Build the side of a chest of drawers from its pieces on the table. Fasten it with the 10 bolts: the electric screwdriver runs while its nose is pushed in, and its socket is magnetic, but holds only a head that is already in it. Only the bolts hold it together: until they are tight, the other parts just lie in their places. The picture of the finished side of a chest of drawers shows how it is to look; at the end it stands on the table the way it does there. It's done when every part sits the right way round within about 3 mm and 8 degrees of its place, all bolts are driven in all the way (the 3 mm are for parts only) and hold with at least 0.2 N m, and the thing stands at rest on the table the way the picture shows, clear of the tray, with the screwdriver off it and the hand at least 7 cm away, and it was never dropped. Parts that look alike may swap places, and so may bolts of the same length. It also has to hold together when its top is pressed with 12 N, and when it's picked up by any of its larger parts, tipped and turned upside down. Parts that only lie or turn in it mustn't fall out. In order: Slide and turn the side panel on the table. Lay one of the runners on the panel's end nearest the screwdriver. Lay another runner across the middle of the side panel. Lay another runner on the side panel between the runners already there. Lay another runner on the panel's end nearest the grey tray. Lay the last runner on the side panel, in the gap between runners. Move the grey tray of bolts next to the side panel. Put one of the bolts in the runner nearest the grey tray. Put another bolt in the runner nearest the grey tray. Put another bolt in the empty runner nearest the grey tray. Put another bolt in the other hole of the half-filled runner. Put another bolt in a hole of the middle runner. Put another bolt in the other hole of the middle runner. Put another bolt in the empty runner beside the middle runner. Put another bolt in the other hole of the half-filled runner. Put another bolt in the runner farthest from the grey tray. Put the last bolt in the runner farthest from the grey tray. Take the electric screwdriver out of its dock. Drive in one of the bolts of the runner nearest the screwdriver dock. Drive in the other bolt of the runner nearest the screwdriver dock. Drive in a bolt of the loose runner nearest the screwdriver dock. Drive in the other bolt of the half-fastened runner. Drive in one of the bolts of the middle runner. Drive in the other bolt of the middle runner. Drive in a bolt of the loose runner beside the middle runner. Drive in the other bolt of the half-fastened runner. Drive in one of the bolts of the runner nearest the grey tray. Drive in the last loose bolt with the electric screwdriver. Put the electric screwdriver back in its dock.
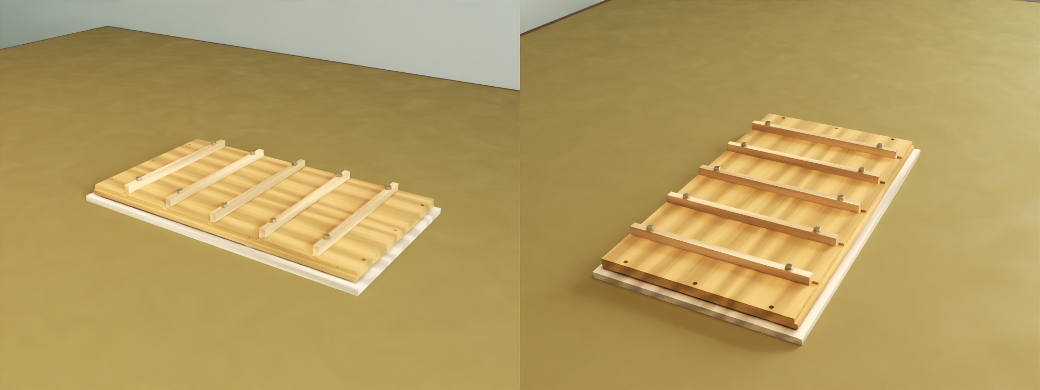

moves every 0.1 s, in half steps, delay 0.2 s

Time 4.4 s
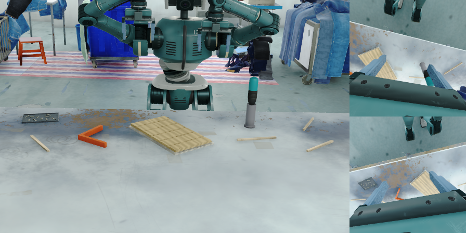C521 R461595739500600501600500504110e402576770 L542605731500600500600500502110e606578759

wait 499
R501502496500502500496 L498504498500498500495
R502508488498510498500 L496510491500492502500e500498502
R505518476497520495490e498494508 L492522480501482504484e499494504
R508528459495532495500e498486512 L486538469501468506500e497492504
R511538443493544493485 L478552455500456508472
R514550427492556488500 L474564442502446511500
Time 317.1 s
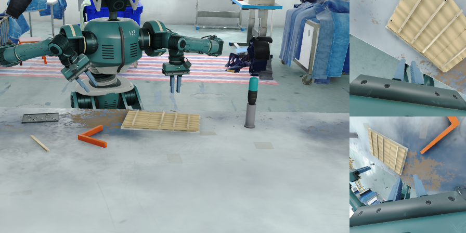C521 R415636680547585524427552456030e331610708 L502651727500600499406500466016e548610785

R437530427486496518503
R439530427488496518500e512494492
R439532425488496518497
R439530427488494518500
R438530429488494518500
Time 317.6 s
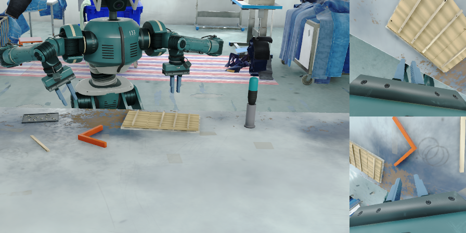C521 R397644660531594516422535448033e334610706 L502651727500600499406500466016e548610785

R439530427488496518500
R441530428488496518500
R439528425488496518500
R443528428488496518504
R447530437489496516500
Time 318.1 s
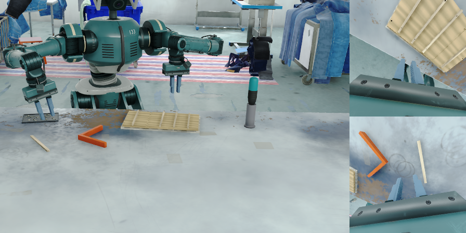C521 R380653640515599508420516442029e342610701 L502651727500600499406500466016e548610785

R454534444489496514500
R466536457492496511497
R479534470495498507500
R489526484
R497516495498500502500
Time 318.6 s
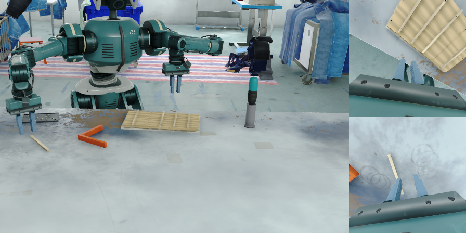C521 R368661625502600501421502438030e351611697 L502651727500600499406500466016e548610785

R500508498
hold
hold
hold
hold
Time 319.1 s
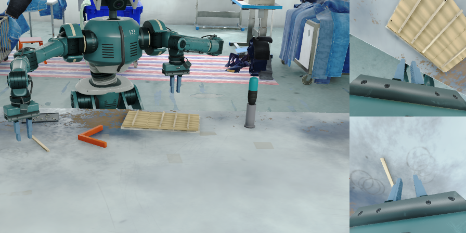C521 R367665624501600499421501438030e351612697 L502651727500600499406500466016e548610785

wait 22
R504502501
R510502502500500500503
R520506504
R529508508500500500495
R541512510
R549514511500502500493
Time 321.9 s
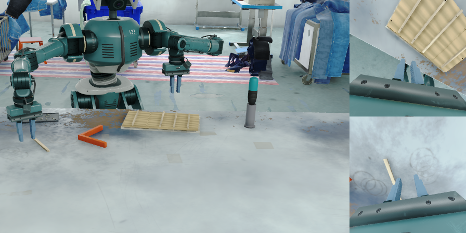C521 R371666625501600499421500438029e352613697 L502651727500600499406500466016e548610785

R547516511
R537518509
R527520507
R518522503
R508520502
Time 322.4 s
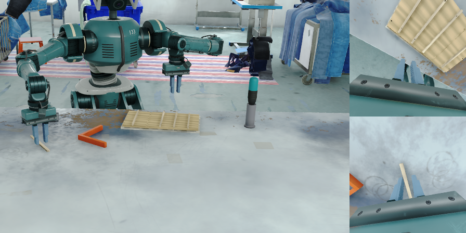C521 R382671628501600499421500439022e354615697 L502651727500600499406500466016e548610785

R502518500
R498512500
R498508500
hold
hold
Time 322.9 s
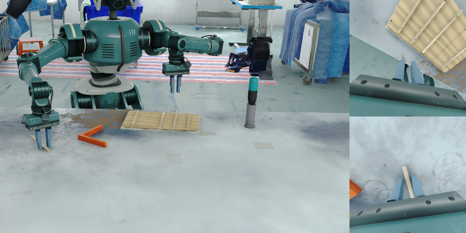C521 R383675628501600500421500439022e354617697 L502651727500600499406500466016e548610785

R500500500
hold
hold
hold
hold
R500500500500502500478
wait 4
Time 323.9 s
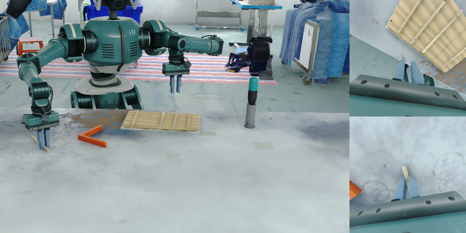C521 R383675628501600499420500440009e354617697 L502651727500600499406500466016e548610785

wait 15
R500496500 L493494497499500504500
R500492500 L483488491497498507505
R500486500 L467480481493498515500
R500482500500498500500 L452470473490496522500
R503476505500494500500 L438460464486494530500
R506472509500490498500 L426454459483494535500
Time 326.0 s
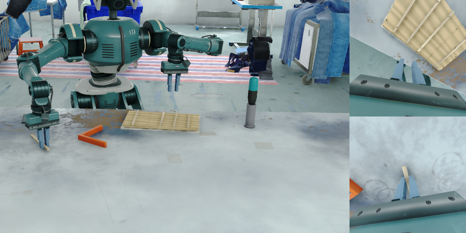C521 R383673628501600499420500439009e354616697 L497647724491600496407490465021e546610783

R515470519501478494500 L421450456483494537500
R524472533504466491500 L421448454483494537503
R534474545503452486500 L419446456483494537500
R540476555503442484500 L420446458483496537500
R546476560501438482500 L426456461485496534500
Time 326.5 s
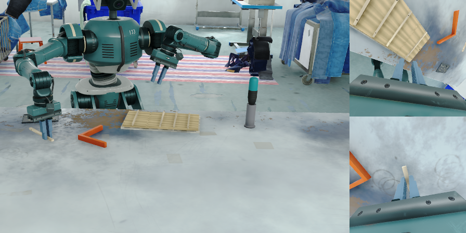C521 R387665634506600501436505424009e348614699 L476634713460589479418455464024e542612777

R549474562501434482500 L434468463488496530500
R547474562500434480500 L443482467490496522500
R548476560498436477500 L454498475493498515504
R548476560494436477500 L467510481496498509500
R547474562492436476500 L478516488
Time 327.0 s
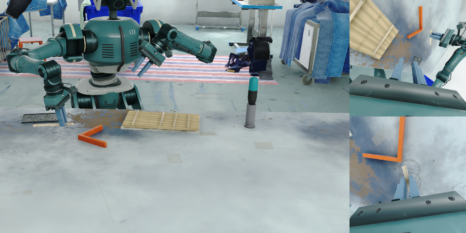C521 R400658650521597509493510401009e341614702 L458625703439572468435431468024e536616770

R549472562490436476500 L487514493498500500497
R550474560488438475500 L494508497
R549474562487438473500 L498504500500500500500
R547472562485440473500
R545474562483442472500e491498504
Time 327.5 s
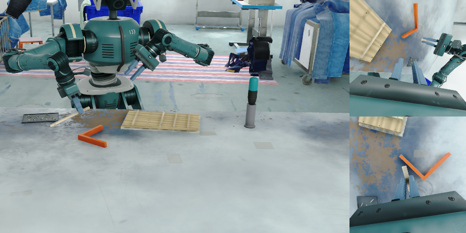C521 R413651666535592516552495415009e337615704 L453628700437570467437429469025e535618769

R545474562483442472500
R545472562481442470500
R548472560477444469500
R548474560475444469500
R545472562476446467500
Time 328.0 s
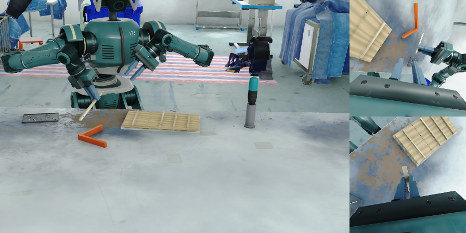C521 R426644683548584524584464459009e336616705 L453628700437570467437429469025e535619769

R546472560474448466500
R544474559472450466500
R539476552475456471500
R533480543478464475500
R525486531483474481500
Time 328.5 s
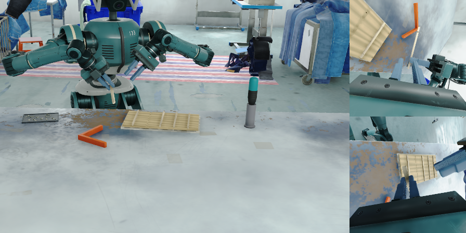C521 R439636700559574531575435513009e338619704 L453628700437570467437429469025e535619769

R514490521490484488500
R506496509495492495500
hold
hold
hold
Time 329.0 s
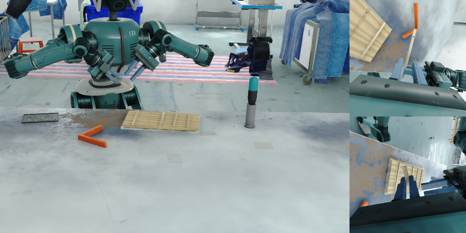C521 R444633706563571533562429533009e340620703 L453628700437570467437429469025e535619769

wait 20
L498502498500500500503
L494506497
L489512496500500500491
L485516493
L483516493498498500493
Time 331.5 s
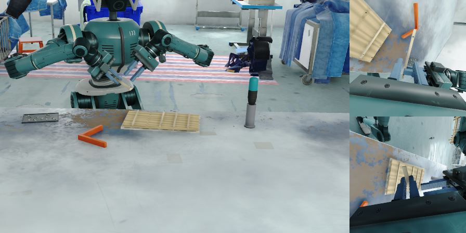C521 R443633706563571533562429533009e340620703 L452629700437570467437429469028e534619768

L485516495
L489514496500500500500
L493510497
L496504497
hold
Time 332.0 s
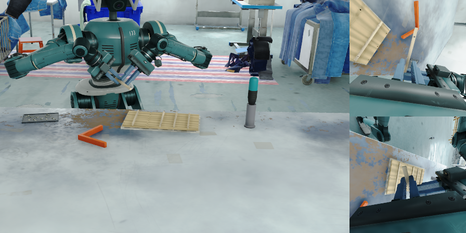C521 R443633706563571533562429533009e340620703 L449633698437570466437429469018e532621766

hold
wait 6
L502500500
hold
L500500502500500500482
hold
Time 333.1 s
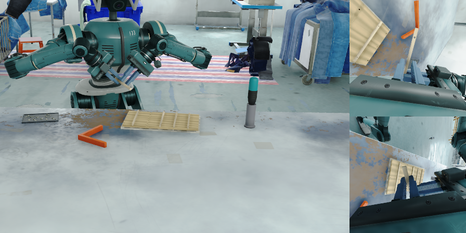C521 R443633706563571533562429533009e340620703 L449633698437570466437429469018e532621766

L500500500
hold
hold
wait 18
L500500500500500500514
L500500500500500500507
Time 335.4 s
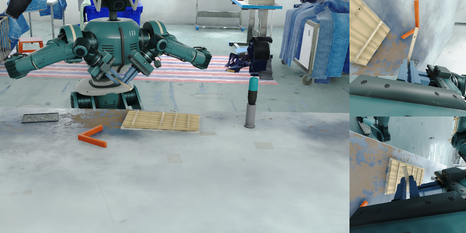C521 R444633706563571533562429533009e340620703 L448633698437570466437429469005e532621766

hold
hold
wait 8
L498502498
L496504497
hold
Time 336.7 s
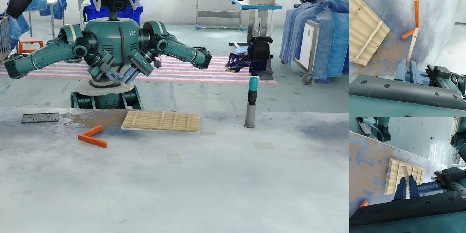C521 R443633706563571533562429533009e340620703 L448633698437570466437429469012e532621766

hold
L500500500500500500488
hold
hold
hold
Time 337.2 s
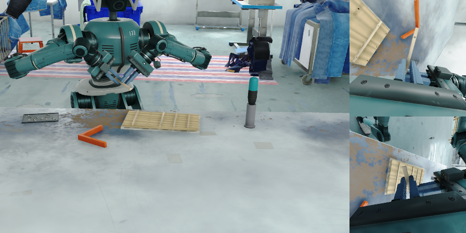C521 R443633706563571533562429533009e340620703 L448634698437570466437429469006e532621766

hold
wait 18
R500500500500500500517
hold
hold
hold
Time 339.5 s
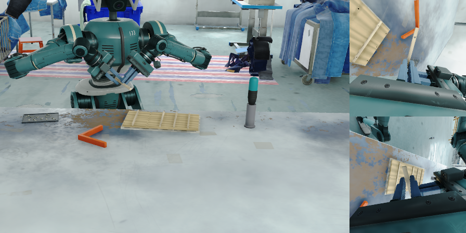C521 R443633706563571533562429533022e340620703 L448634698437570466437429469005e532621766

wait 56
R498496500
R494492497
R491488494
R487484493 L502502500500500498500
R481480492 L506508501501504494500
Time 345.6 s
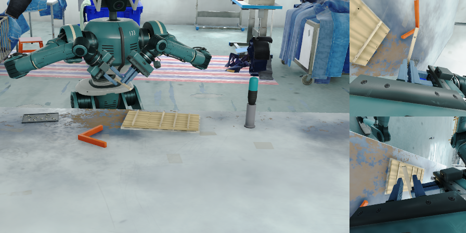C521 R442631705562571533562429533026e339620704 L448634698437570466437429469005e532621766

R480478490 L514516503501508486500
R481480490 L528532505503516474500
R485482491 L543548508505524464500
R489488494 L555560512509532455500
R493492497 L564570514512538447500
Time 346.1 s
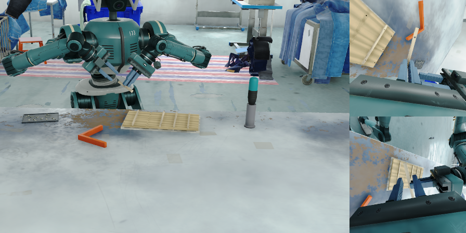C521 R437626703563571533562429533026e337618705 L454641699448582475422443476005e531619765

L565570512512540447500
L561566512513536454500
L547556509513528464500
L531548506509520475500
L516538501505510487500
